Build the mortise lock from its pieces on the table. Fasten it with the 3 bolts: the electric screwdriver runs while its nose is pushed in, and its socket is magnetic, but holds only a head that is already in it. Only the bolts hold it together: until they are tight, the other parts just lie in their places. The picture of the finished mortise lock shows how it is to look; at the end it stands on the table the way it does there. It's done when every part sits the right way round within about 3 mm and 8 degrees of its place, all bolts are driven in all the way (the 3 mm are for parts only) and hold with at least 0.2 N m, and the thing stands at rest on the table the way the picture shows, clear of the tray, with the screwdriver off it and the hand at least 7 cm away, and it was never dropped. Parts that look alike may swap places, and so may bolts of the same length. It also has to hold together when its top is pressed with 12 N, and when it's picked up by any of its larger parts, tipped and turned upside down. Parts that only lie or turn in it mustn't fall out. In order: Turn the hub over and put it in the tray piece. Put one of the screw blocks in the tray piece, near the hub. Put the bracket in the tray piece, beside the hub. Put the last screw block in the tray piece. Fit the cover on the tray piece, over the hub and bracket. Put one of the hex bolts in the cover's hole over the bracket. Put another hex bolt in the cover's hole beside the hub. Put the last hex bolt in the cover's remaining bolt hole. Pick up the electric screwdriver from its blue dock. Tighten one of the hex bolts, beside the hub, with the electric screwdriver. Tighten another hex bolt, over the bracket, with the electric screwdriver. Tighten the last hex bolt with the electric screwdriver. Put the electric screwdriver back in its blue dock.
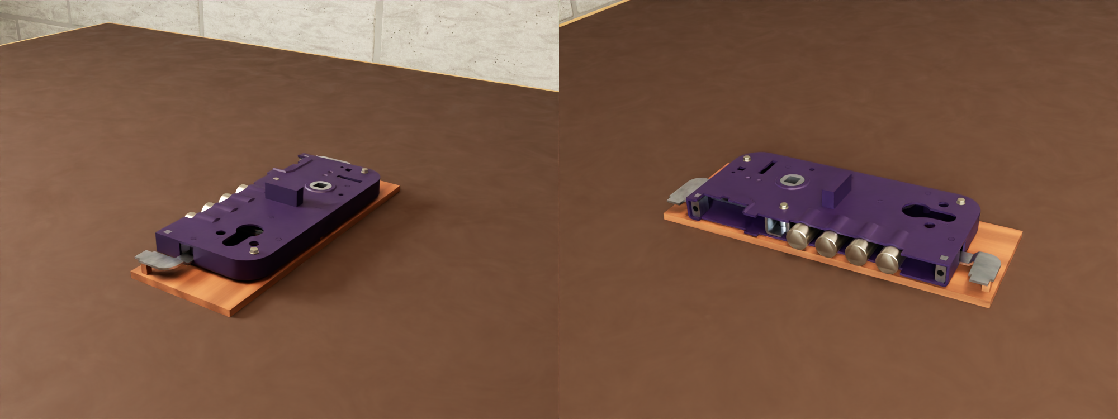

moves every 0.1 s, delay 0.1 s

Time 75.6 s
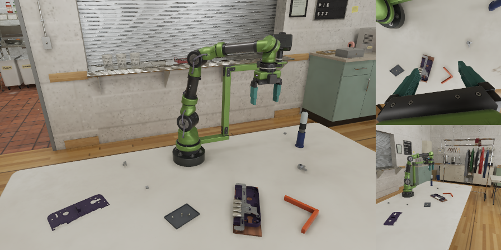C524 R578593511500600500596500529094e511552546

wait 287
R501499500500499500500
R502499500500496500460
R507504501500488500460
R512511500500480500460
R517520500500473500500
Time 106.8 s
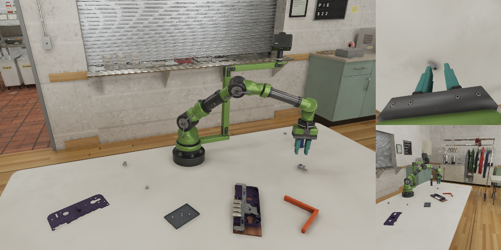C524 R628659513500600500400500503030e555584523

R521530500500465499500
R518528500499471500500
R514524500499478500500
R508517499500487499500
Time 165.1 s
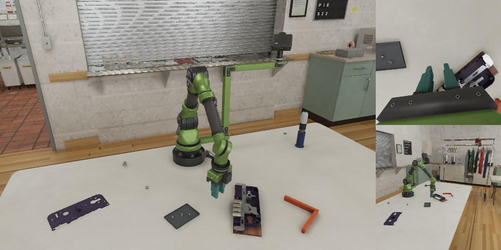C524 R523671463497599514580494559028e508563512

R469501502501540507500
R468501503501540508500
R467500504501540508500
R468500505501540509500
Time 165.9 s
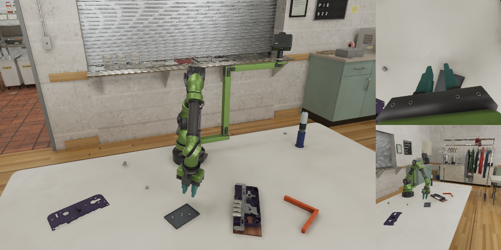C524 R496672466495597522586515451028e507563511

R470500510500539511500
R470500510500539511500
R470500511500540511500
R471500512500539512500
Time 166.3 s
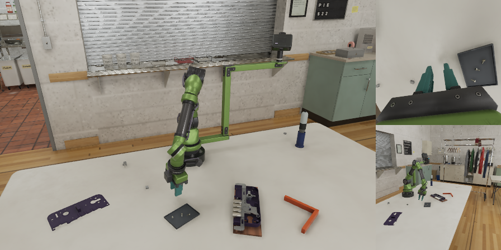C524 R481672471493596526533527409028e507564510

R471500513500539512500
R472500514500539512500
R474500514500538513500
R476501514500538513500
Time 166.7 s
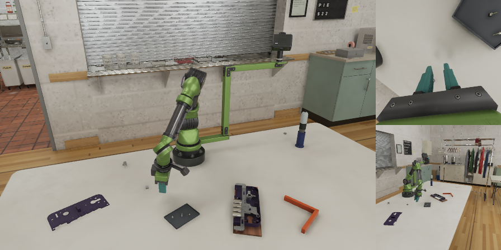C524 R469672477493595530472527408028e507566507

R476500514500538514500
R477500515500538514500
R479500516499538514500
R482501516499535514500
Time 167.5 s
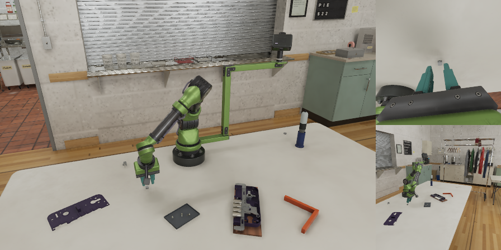C524 R453674488491593537403501474028e511574498

R499509500
R500505499500500500500
hold
hold
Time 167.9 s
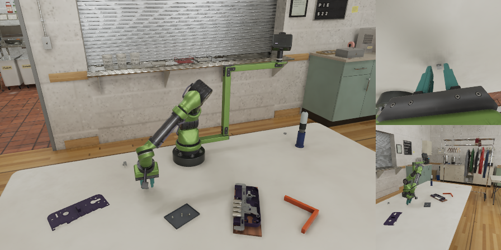C524 R453677488491593537403500477028e511576497

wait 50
R500502501
R499506502
R499508502500501499500
R499508502
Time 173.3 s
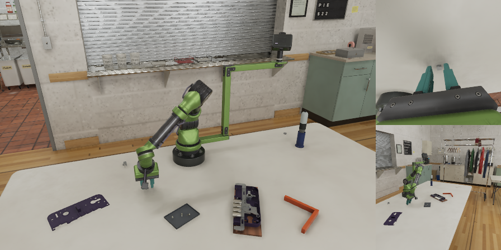C524 R452679489491593537403500477028e510577496

R498506502
R499505502
R500504501
hold
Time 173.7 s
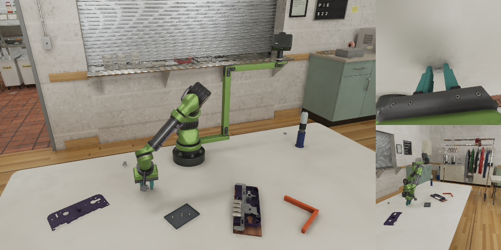C524 R452681489492593537403501477028e509578495

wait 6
R500501501
R500500501499500500494
hold
hold
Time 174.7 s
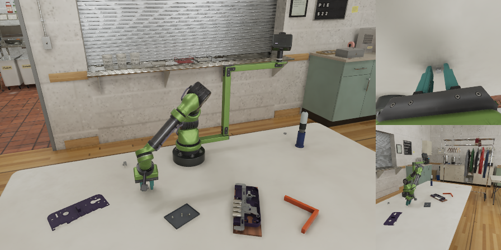C524 R452681490492593536403500477021e509577495

R501500499500500499494
hold
R500500499500500500495
hold
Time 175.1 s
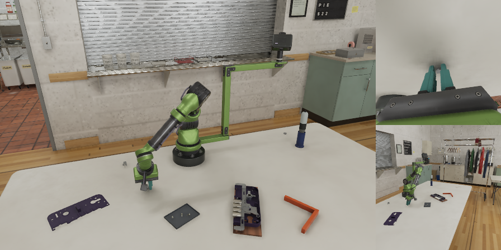C524 R452681490493593536403501477012e509577495

R500500500500500500496
hold
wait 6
Re506505497
hold
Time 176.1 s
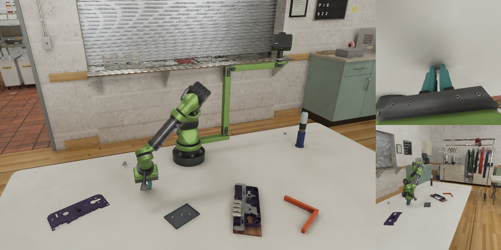C524 R452681490492593536403501477012e509577495

hold
hold
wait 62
R500496500
R500490500
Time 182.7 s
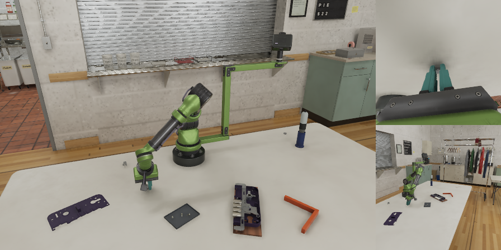C524 R452681490492593536403501478012e511578495

R502483498501498499500
R504478496502495497500
R511481492504488492500
R519489488507482486500
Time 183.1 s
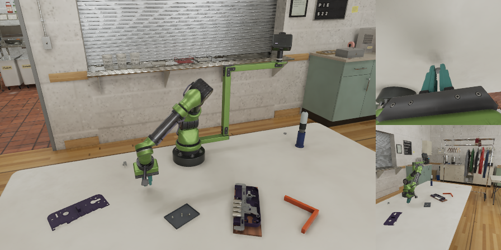C524 R453673488493593537404505472012e511575498

R526495485508478482500
R531498484507475479500
R534499484506474478500
R534500485506475477500
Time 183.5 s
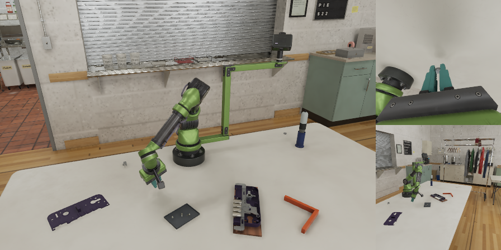C524 R467671481505587548429537440012e508574498

R534500487506476476500
R535500489505477475500
R536500490503477475500
R537500491502478474500
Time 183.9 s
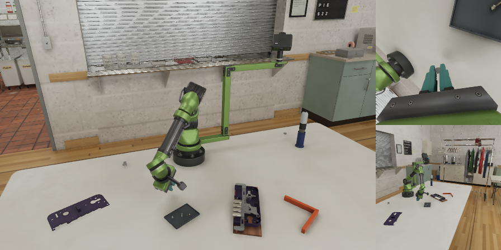C524 R483671476516579559473561426012e505577494

R538499492502479473500
R538498493501479472500
R537498495500480472500
R537498496499481471500
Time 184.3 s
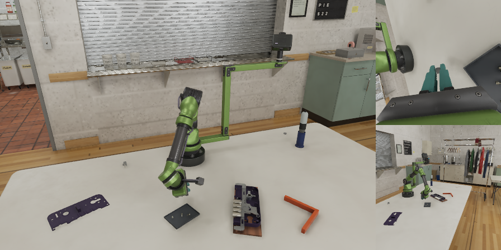C524 R499671473527569568523564426012e502581491

R537498497499482471500
R537498499498483471500
R536498502497484470500
R534499504497485469500
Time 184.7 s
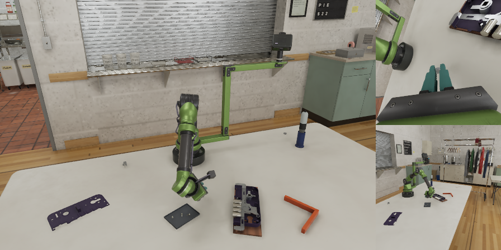C524 R514670473534558574562546436012e500584488

R532500505497486470500
R529501506496488471500
R522507506497492477500
R514514504498495485500
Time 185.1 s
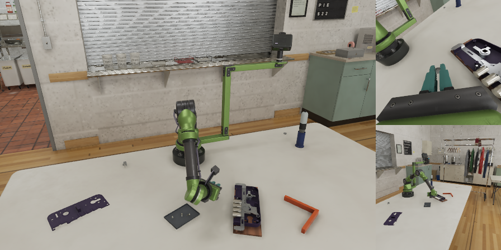C524 R527670475542544579586509449012e497590485

R507516501498497492500
R502514500499499497500
R500510500
hold
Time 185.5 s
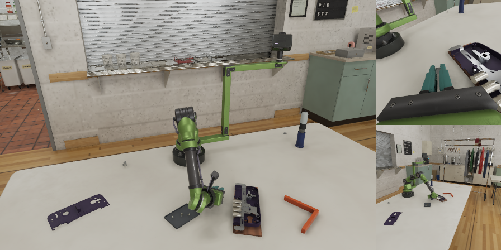C524 R530677476543541580588499453012e496596482

hold
hold
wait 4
R500502500
R500504501
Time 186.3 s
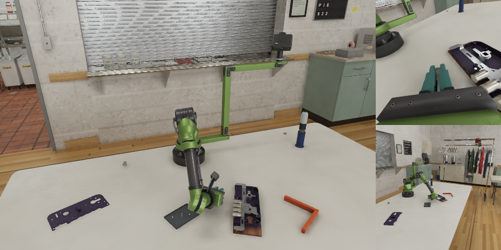C524 R530677476543541580588500453012e496596482

R500505501501500500500
R500504501
R500503500
R500502500
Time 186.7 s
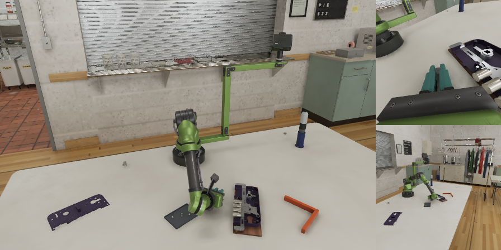C524 R530679476543540581588500453012e496598481

R500502500
hold
hold
hold
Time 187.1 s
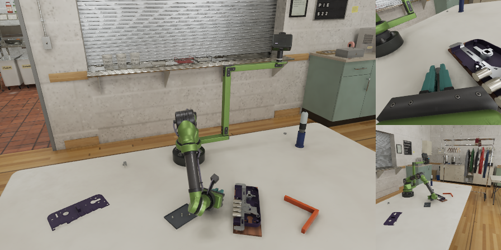C524 R530679476544540581588500452012e496598481

hold
hold
hold
R499502500499500500516
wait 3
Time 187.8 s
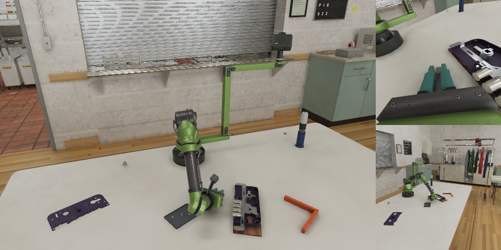C524 R529679476544540581588500452024e496598481

hold
hold
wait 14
R500498499
R499496498
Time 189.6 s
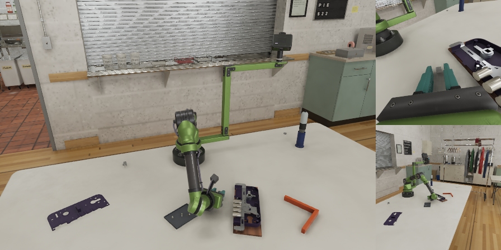C524 R529679476544540580588500452028e496598481

R498493497500500501500
R498490496499500501503
R498490497494500503500
R500493499488500507500
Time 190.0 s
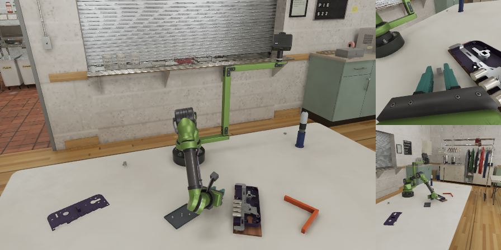C524 R529675475543545579588500452028e496594483

R501497500483500510500
R500500500479500512495
R500502500477500513500
R500502500476500513500
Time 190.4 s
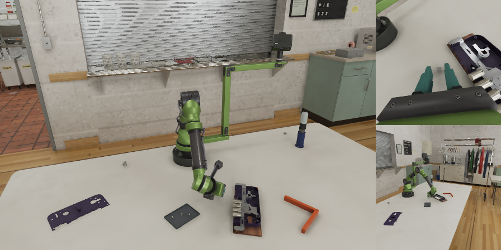C524 R529675475533572561588500452026e503578494

R500501499476500514500
R500500499476500514500
R499500499476500513500
R499500498476499514500
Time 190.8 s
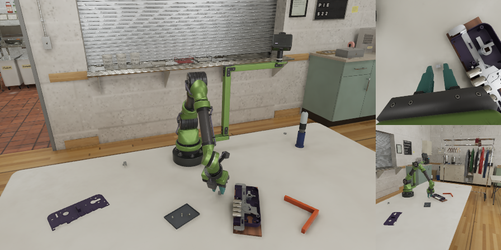C524 R529675475516594530588500452026e509565510

R500500498478499513500
R500501499481500510500
R500502499487500507500
R499502499493500504500
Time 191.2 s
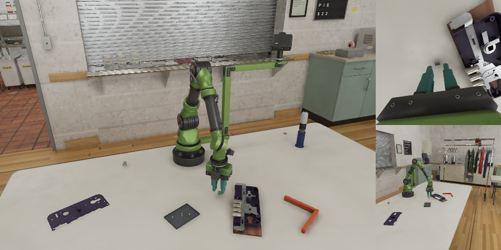C524 R529676474501600503588500452026e513559521

R499502499
R500501499499500500500
hold
hold
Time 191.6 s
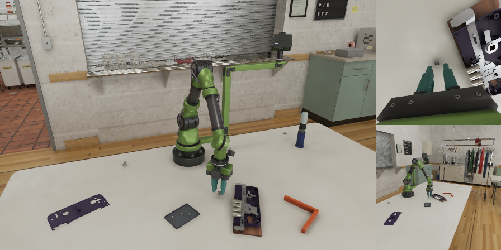C524 R529676474500600500588500452026e514559521

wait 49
R500501501
R499505501
R499508501
R499508501501501500500
R500507501
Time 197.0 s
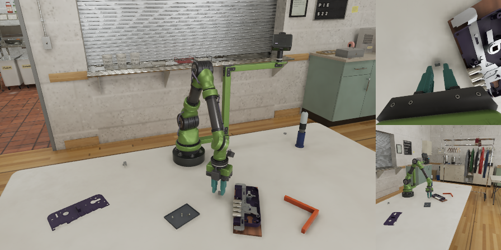C524 R528679474500600500588500452026e514560520

R500506500
R500504500500500500474
hold
hold
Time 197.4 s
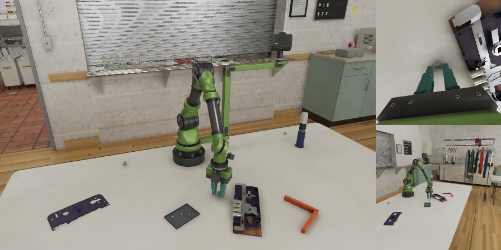C524 R528681474500600501587500451026e515561518

hold
hold
hold
hold
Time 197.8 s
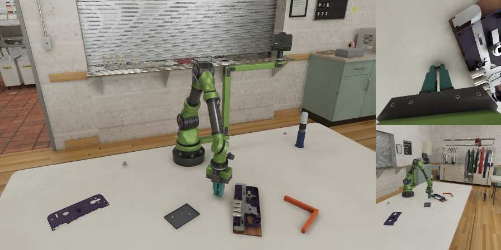C524 R528681474500600501587500451012e515561518

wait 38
R500497500
R500491501
R502485501500499500500
R507479501500497500500
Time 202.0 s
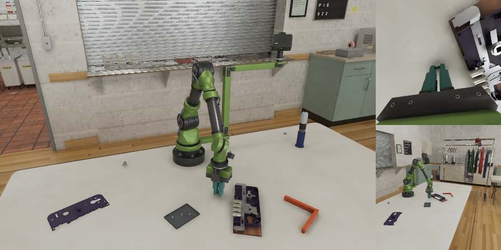C524 R528679474500600501587500451012e514560520

R516480502500493500500
R529487506500487500500
R536495508500483500500
R535501509500483500500
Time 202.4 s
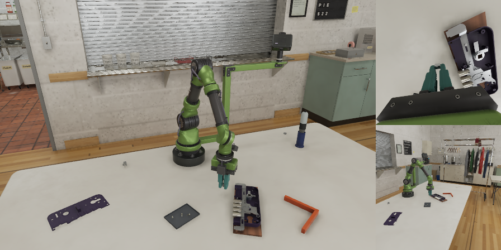C524 R538671476500600501594500465012e515558525

R528504508500487500500
R516505505500492500500
R507504502
hold
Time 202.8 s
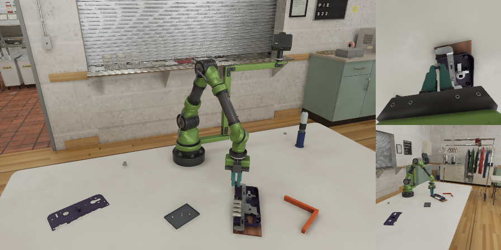C524 R547673479499600501598501481012e519559524

R501500500499500499500
hold
R500500499500500500500
hold
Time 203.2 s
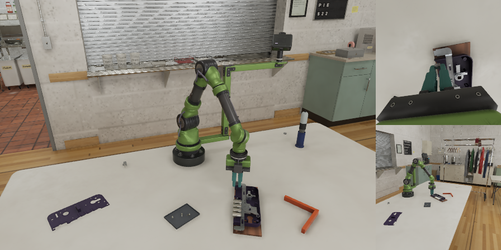C524 R548673479500600500598500481012e519559524

hold
hold
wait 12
R500501501
R501506502
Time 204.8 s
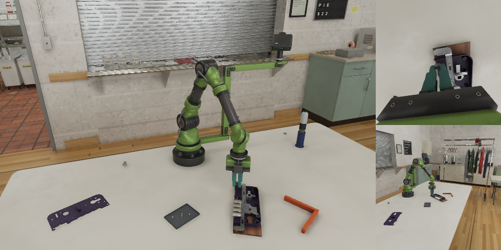C524 R548673479500600500598500481012e519559524

R501510503
R501509502
R500507501
R500506500500500501500
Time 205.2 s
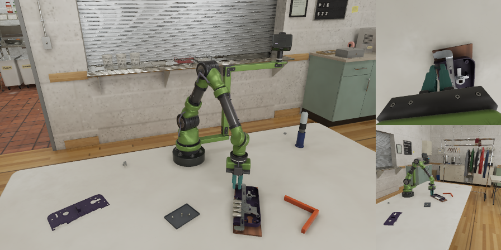C524 R548677480500600501598500481012e520560522

R500505500
R500504501500500502500
R500503501
R501502500
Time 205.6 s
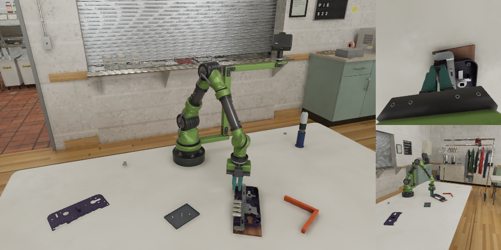C524 R548679480498600500598502481012e522561521

R500502500
hold
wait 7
R499501502
R498500502
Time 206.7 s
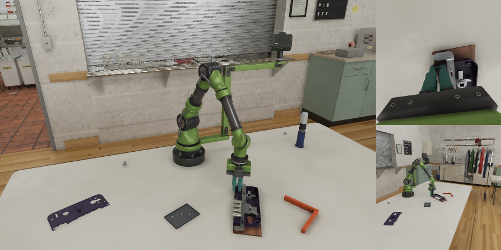C524 R548679480498600501598502481012e522561521

hold
R499500502501500501514
R499500502501500501505
hold
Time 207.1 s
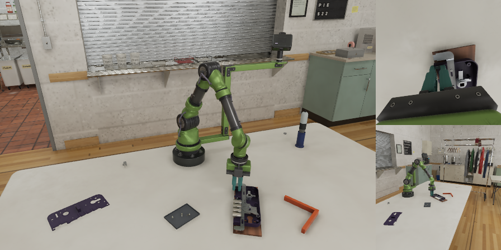C524 R548679480498600500598502481012e522561522

hold
hold
hold
hold
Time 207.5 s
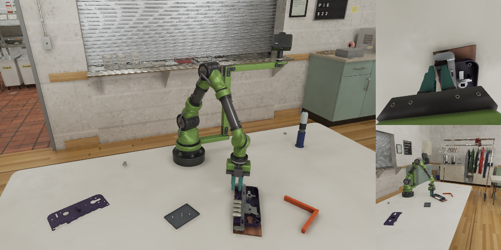C524 R548679481497600500598503481017e522561522

R500497501
R500494501
R500491501
R500488500
R500488500
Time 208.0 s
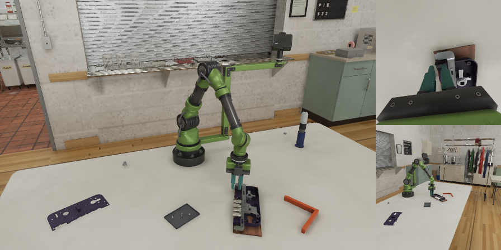C524 R548676481497600501598503481017e520560524

R500491500
hold
hold
hold
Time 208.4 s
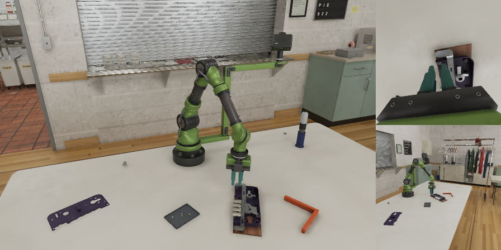C524 R548673481497600501598503481017e519559525

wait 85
R500498499
R500496498500501500500
R500495493500504500525
R499495487501507500500
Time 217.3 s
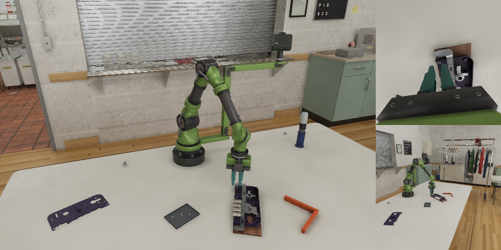C524 R548672480497600501598503480017e519559525

R496497481501511501500
R493498477501514501500
R489499478502515501500
R485500480502515502500
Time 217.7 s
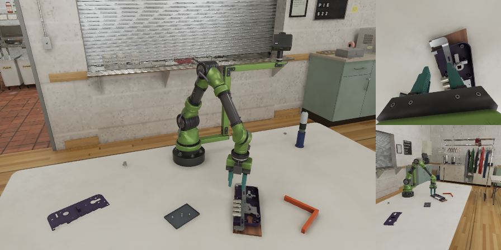C524 R546670472497600503593504463042e520561520

R482501483501516502500
R479501487501516502500
R475501490501515502500
R471501492501516502500
